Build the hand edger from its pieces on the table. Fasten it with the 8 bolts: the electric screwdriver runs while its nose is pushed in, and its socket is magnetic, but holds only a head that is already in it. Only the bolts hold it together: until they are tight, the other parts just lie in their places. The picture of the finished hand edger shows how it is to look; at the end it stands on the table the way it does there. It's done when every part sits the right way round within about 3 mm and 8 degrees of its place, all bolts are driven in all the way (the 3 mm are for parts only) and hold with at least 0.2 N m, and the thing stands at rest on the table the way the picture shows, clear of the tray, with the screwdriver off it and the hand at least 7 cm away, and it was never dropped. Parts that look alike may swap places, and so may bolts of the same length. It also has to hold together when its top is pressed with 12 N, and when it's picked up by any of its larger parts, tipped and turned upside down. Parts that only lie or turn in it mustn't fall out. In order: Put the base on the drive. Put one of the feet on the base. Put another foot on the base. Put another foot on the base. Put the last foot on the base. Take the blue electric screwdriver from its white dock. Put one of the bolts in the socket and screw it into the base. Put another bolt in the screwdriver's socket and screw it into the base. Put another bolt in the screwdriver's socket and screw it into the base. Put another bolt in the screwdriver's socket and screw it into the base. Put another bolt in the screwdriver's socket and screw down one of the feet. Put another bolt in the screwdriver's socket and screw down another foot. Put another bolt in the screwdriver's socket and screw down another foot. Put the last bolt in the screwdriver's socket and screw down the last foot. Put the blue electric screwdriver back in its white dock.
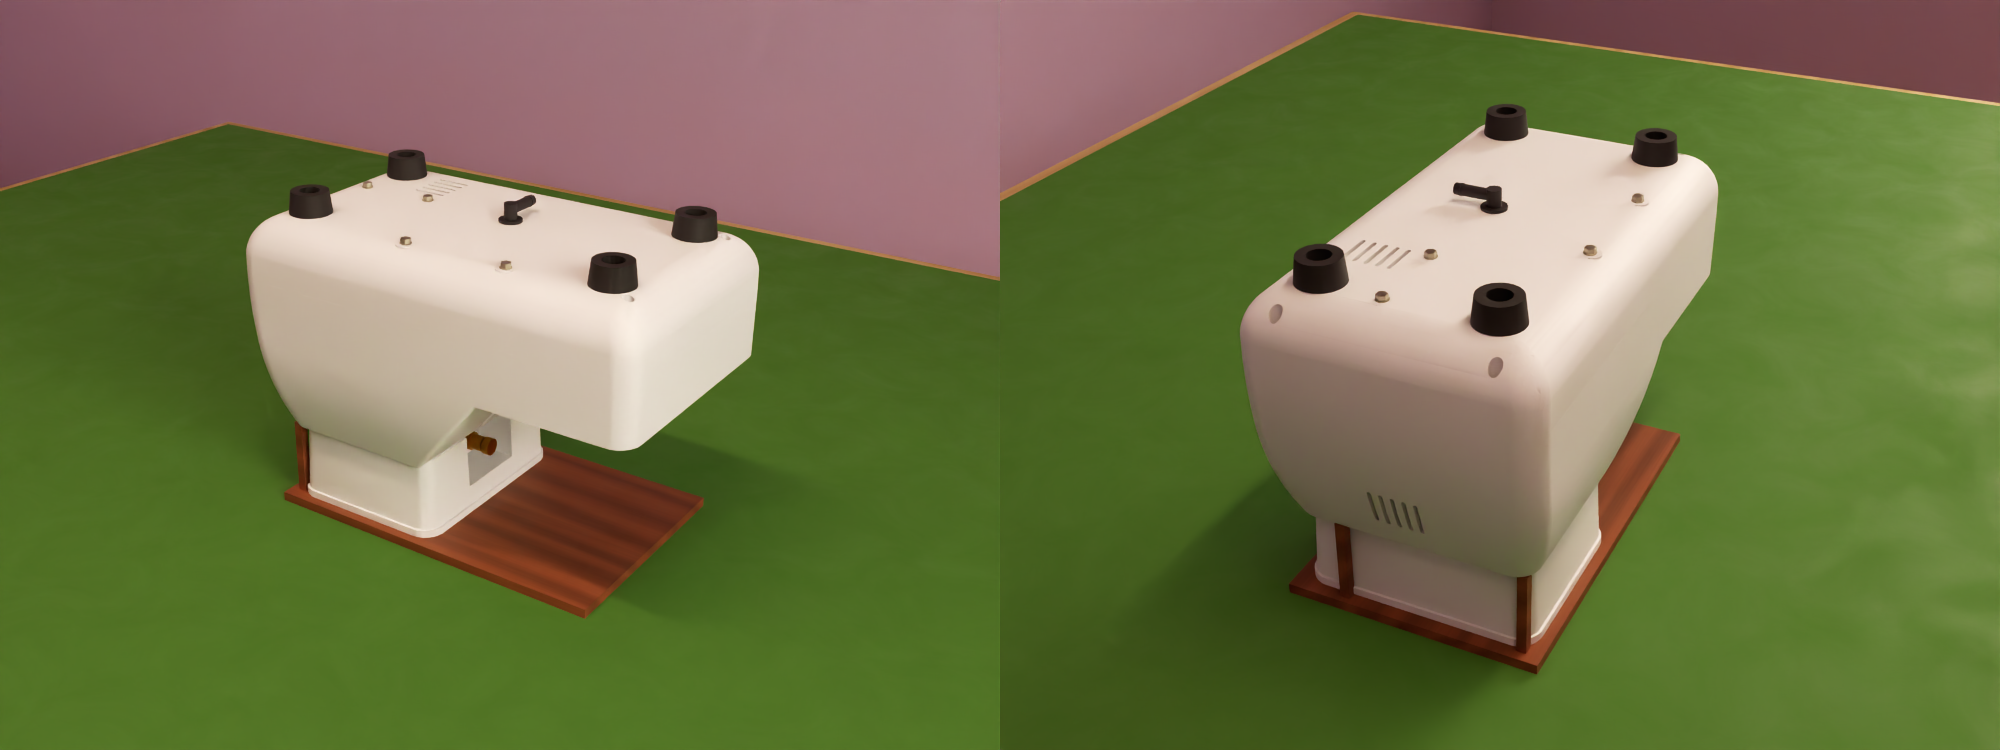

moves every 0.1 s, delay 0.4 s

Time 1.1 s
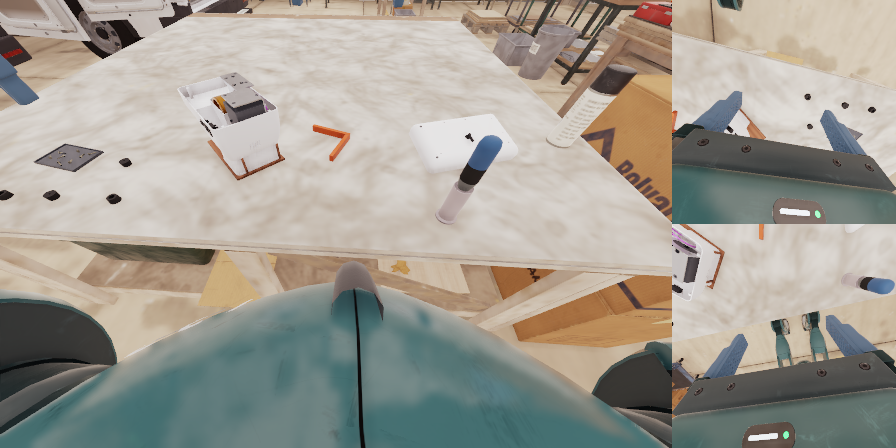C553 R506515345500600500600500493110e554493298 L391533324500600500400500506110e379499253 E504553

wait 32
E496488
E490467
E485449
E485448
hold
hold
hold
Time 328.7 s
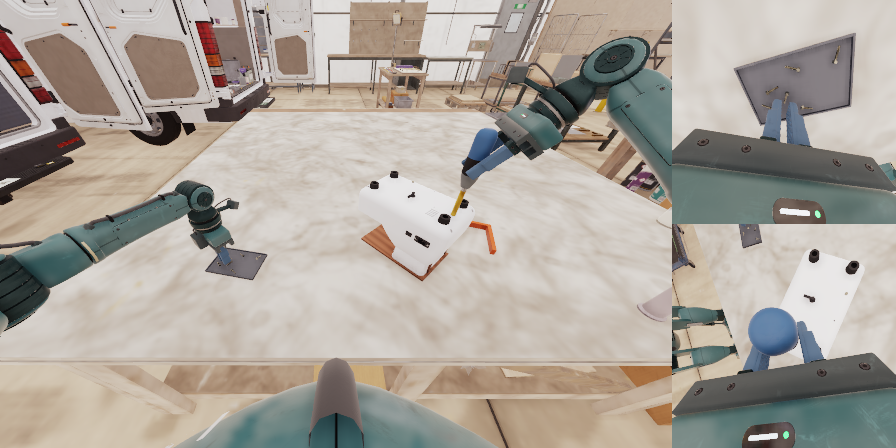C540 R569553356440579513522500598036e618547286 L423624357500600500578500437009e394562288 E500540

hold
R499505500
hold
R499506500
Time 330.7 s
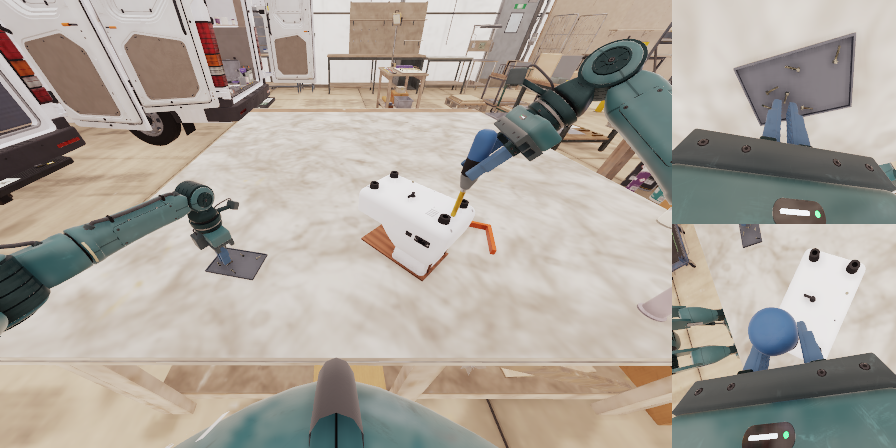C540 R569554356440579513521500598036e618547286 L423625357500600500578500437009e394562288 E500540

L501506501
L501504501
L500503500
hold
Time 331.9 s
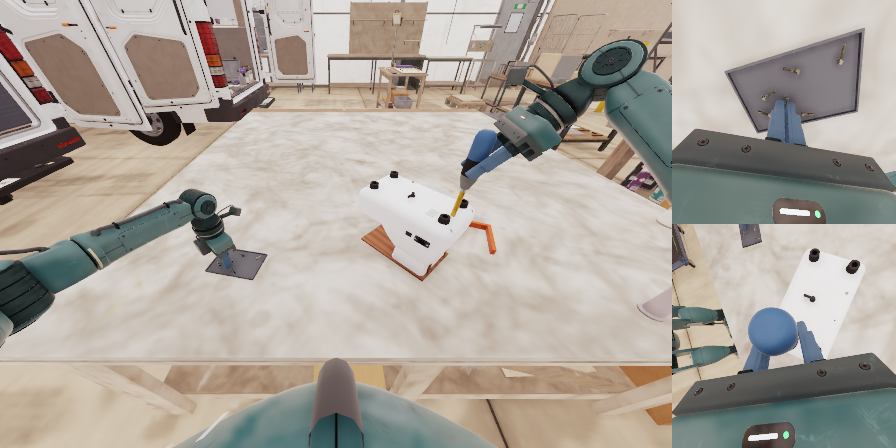C540 R569554356440579514522500598036e618547286 L423629357500600500577500436002e394564288 E500540

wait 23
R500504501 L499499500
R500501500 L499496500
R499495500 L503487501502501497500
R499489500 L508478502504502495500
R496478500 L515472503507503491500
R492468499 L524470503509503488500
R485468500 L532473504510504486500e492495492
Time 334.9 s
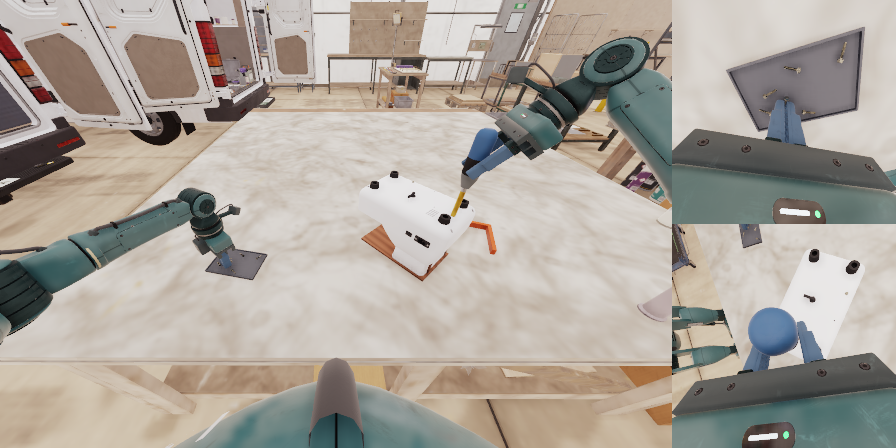C540 R569553356440579513522500598036e618547286 L423627356502600501577499436002e393563287 E500540

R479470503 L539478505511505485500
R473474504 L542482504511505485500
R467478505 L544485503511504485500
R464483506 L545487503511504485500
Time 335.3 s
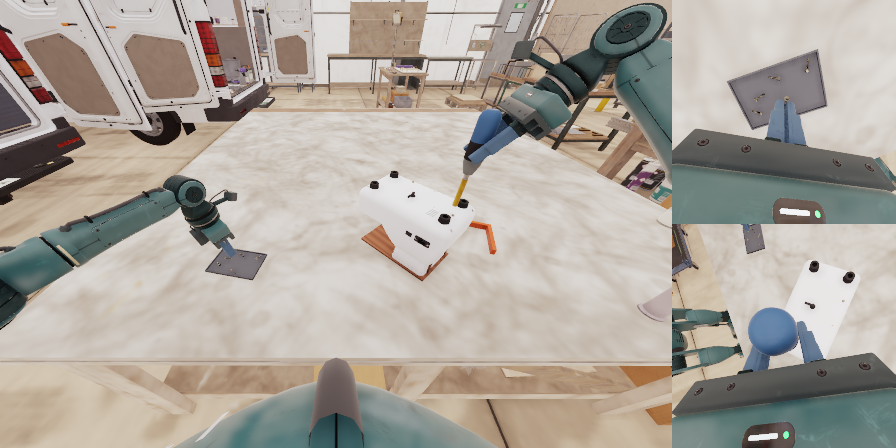C540 R565542356440579513521501598036e614542290 L433615358518598513573496432003e389561284 E500540

R462486506 L545488504511505485500
R462488505 L544489504511505485500e503509500
R461490505e480490512 L545488504512505485500
R460493505 L545487504512504484500
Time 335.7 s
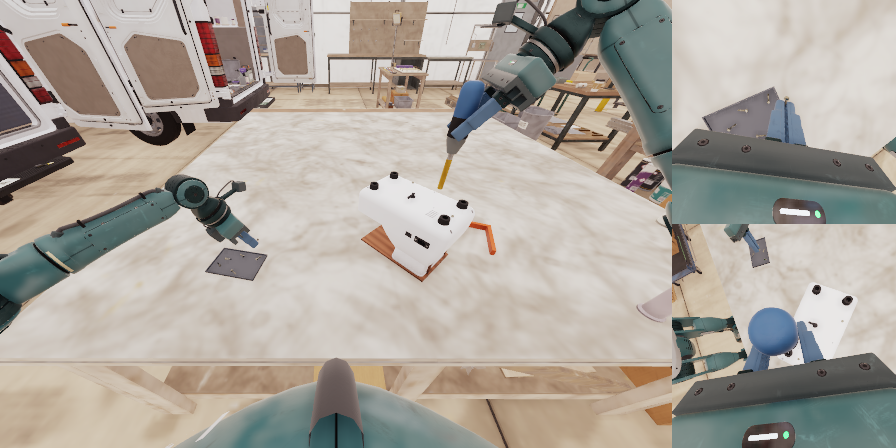C540 R552533358440579512521501598036e606536297 L451608359539588527567493426002e389564282 E500540

R460495504501499501500 L545487504511504485500
R460499505 L545488503511505485500
R460500507 L545485503512505485500
R463504506 L544485502512504485500
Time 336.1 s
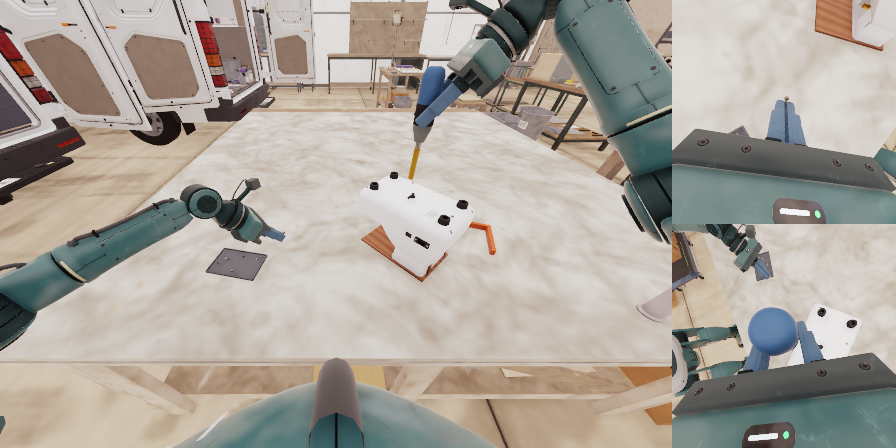C540 R535530361440579512521501598036e597534303 L470604361559572537560492420002e391569282 E500540

R465509504 L543483502511504485500
R471514503 L542480502511505485500
R478517503 L539476503512505485500
R486517502 L533474502511504486500
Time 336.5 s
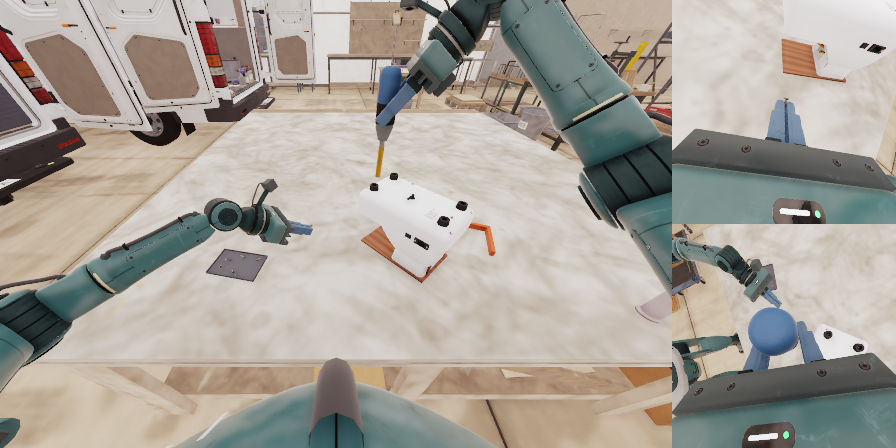C540 R518531363440579512520501598036e586532307 L489598363575550543553493415002e398576284 E500540

R491516500e500507500 L526472500509503488500e515512505
R496513500 L516474500507503491500
R499509500 L508477499505502493500
R501505500 L503484499503501496500
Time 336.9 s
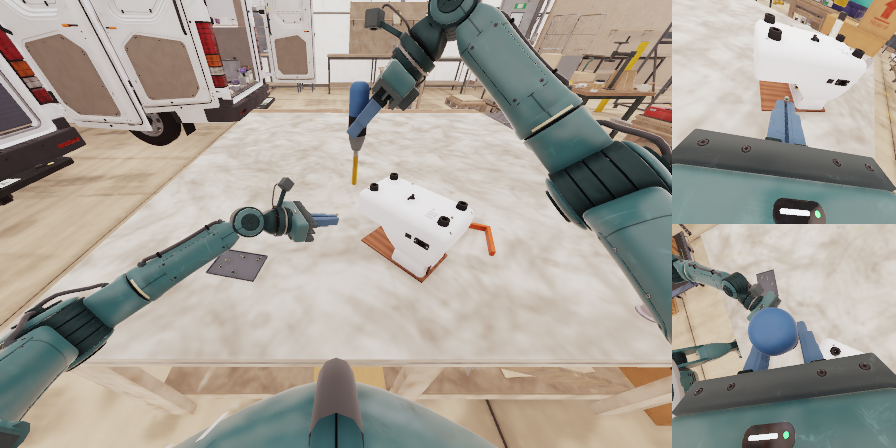C540 R508539364440579512521501598036e581536309 L507587364587523543545497411002e407584286 E500540

R501504500 L501491499
hold
L500499500
hold
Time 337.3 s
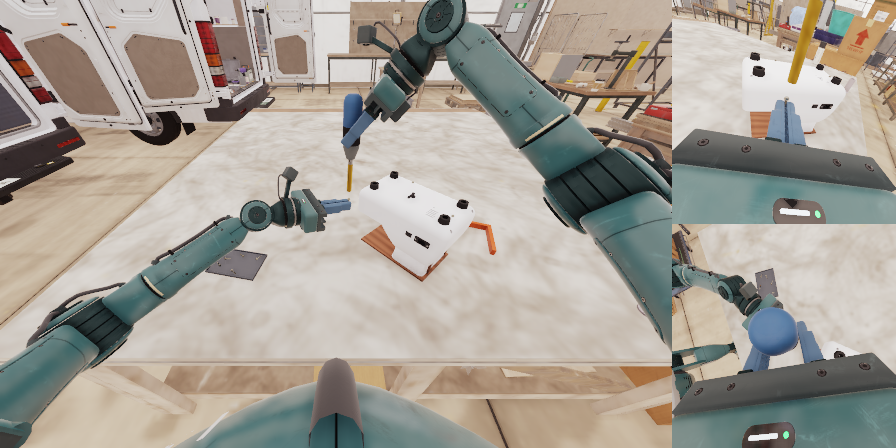C540 R507541364439579512521500598036e582537309 L510578364590513542543499410002e410585287 E500540

R500499499
hold
hold
hold
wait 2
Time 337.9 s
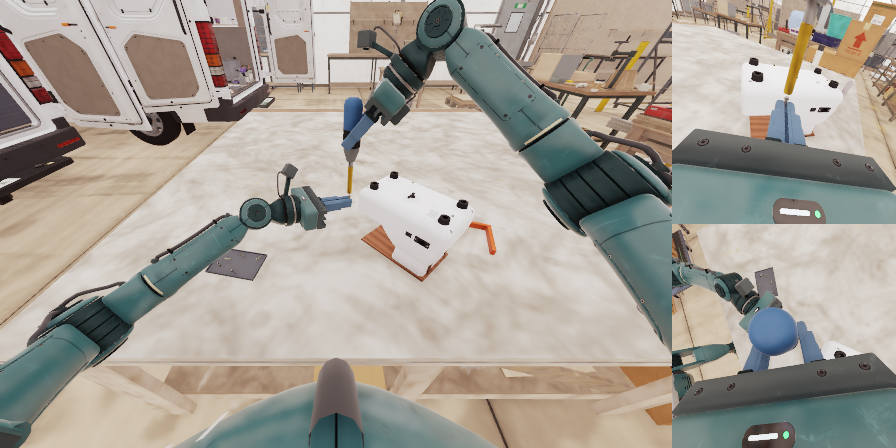C540 R507542364440579512521500598036e583538309 L510577364590513542543499410002e410585288 E500540

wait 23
L500499500
L499498500
L499497500
L499497500
L500496499
L500497500
L500497500
L499498500
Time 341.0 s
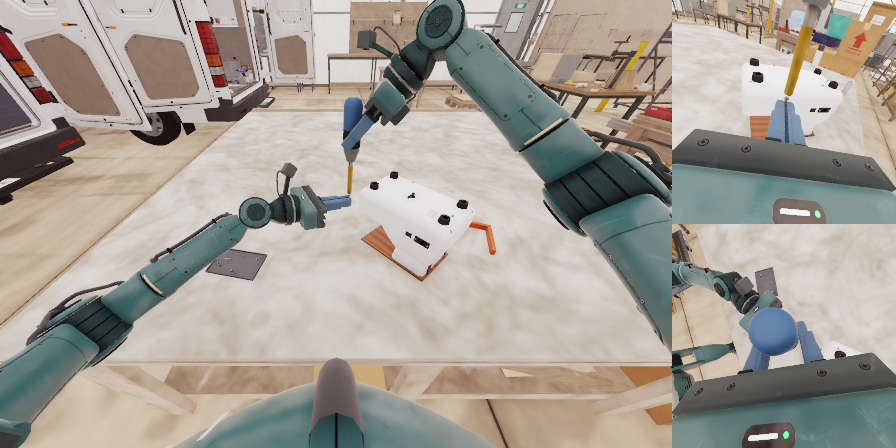C540 R507542364440579512521500598036e583538309 L510576364590513542543499410002e410584288 E500540

L499498499
L500498498
L502498499
L502498501
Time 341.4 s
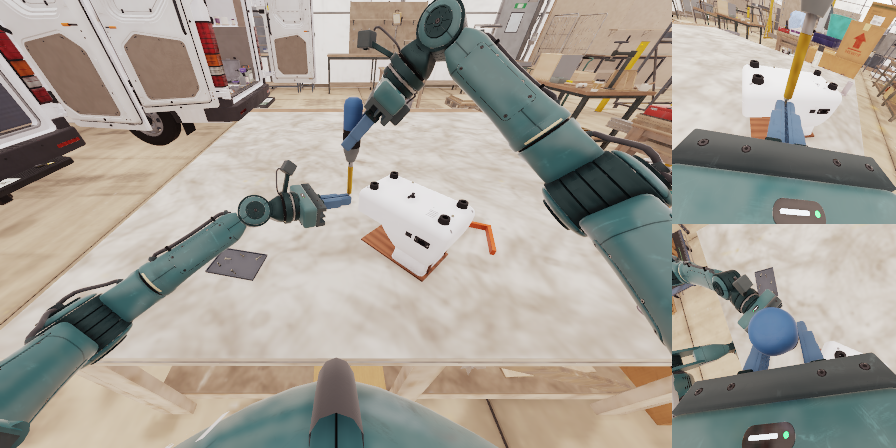C540 R507542364439579512521500598036e583537309 L510576364590513542543499410002e410584288 E500540

L501498502
L499498502501500499500
L498499501
L499500500
